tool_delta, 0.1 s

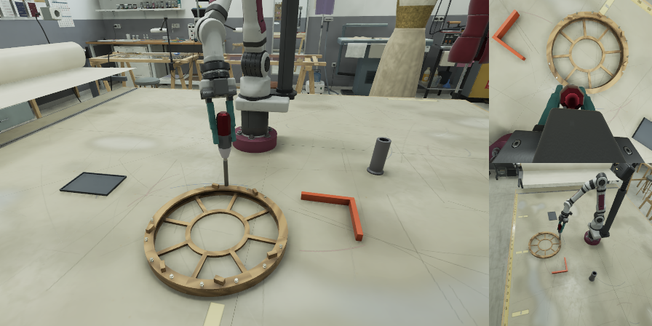R -52 254 572, 11 93 -34, -95 -1 -32, 32. Camera 418, 0 49 87, 100 1 0

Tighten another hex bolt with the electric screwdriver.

R499500504500500500469
